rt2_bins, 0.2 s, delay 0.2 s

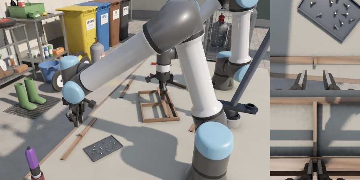R 359 -38 833, -1 -1 -100, 44 -90 0, 7. L 638 362 854, 0 0 -100, -9 100 0, 30. Camera 72 1046 1454, 34 -82 -47, -93 -38 -2

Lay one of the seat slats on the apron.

0 128 128 125 128 128 128 255 128 128 128 128 128 128 164
